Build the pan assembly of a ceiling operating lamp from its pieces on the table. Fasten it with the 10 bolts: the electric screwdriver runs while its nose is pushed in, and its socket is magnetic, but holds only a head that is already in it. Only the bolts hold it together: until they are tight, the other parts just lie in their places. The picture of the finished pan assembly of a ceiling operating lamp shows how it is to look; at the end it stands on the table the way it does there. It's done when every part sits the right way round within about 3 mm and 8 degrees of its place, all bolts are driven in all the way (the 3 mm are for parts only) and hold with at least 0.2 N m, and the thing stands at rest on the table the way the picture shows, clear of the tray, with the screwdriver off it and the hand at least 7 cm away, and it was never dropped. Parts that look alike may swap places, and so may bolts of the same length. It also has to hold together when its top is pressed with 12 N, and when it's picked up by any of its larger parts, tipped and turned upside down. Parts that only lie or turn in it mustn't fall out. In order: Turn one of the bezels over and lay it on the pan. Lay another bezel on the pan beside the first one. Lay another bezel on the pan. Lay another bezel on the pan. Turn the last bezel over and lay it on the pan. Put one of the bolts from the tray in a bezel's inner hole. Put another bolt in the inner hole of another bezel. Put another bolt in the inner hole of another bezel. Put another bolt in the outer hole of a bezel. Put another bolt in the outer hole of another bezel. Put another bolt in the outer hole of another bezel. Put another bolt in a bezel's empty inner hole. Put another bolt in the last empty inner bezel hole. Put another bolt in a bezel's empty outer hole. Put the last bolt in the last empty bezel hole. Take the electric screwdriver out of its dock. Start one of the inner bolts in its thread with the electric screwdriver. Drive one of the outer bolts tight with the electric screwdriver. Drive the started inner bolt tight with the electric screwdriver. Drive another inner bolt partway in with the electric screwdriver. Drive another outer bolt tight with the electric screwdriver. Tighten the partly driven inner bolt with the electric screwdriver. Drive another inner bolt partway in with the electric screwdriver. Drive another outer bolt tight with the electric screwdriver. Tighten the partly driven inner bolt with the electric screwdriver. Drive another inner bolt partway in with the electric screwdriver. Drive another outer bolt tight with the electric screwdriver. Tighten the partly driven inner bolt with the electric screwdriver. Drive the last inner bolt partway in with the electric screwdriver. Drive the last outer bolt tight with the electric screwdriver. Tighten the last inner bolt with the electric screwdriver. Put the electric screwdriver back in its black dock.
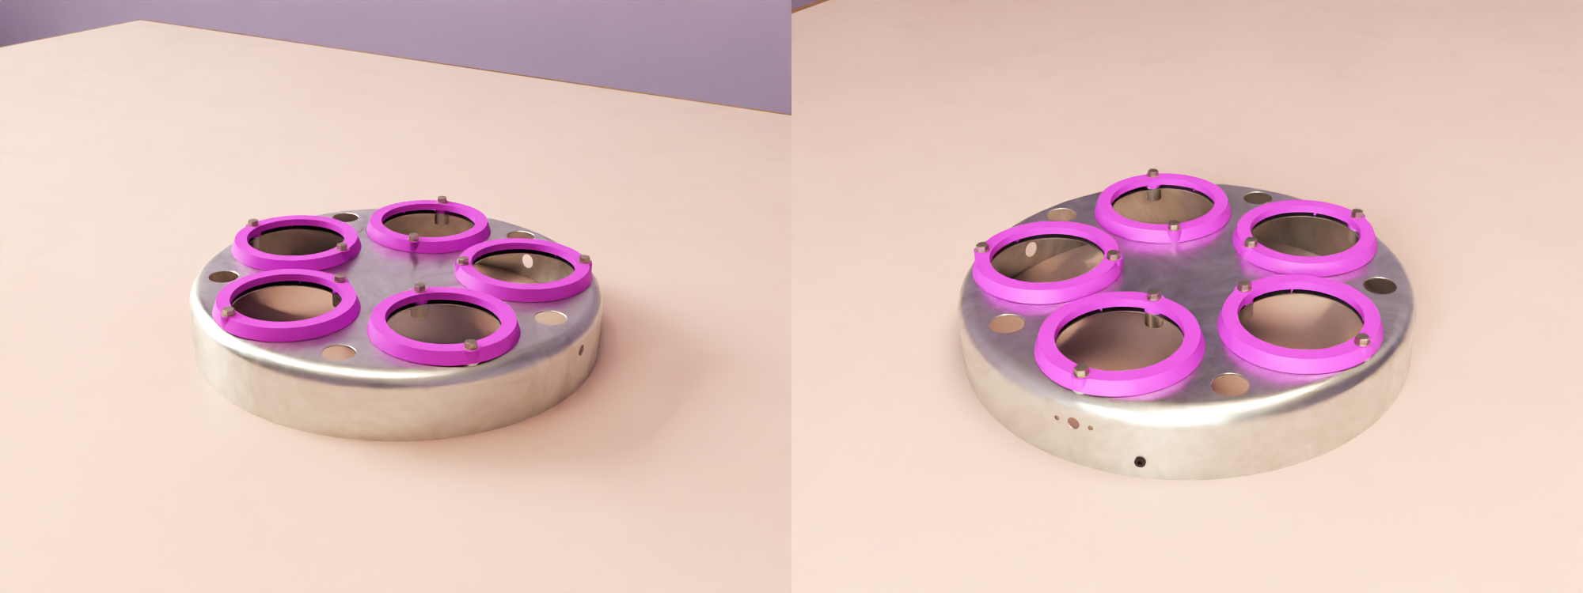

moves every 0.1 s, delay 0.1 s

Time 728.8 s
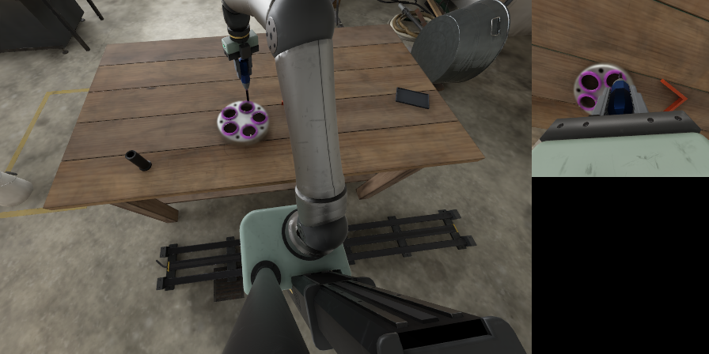C566 R478615410500600499588500548033e513537331

hold
hold
hold
hold
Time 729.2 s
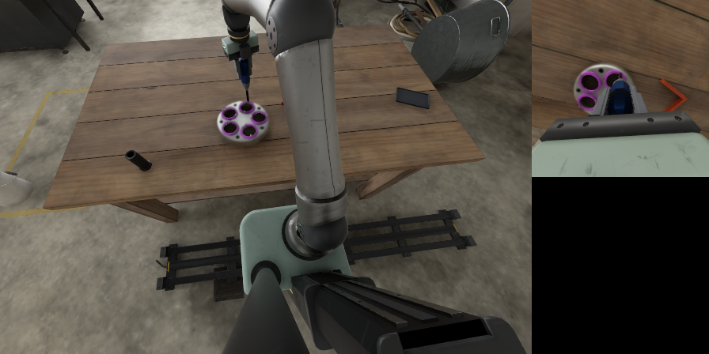C566 R478615410500600499588500548033e513537331

hold
hold
hold
hold
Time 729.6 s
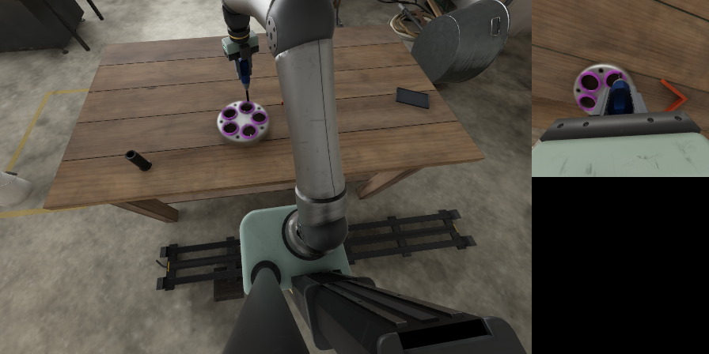C566 R478615410500600499588500548033e513537331

R500510500
hold
hold
hold
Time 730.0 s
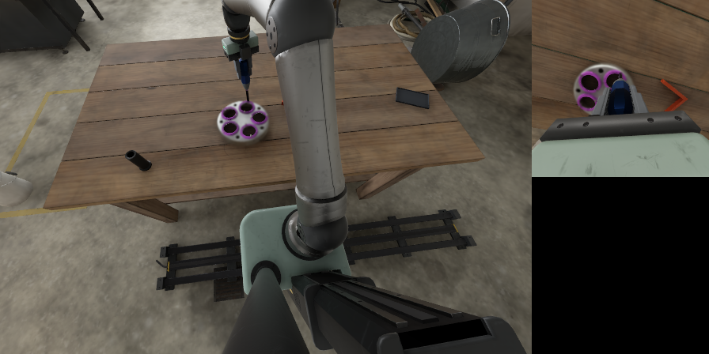C566 R478615410500600499588500548033e513536331

hold
R500510501
hold
hold
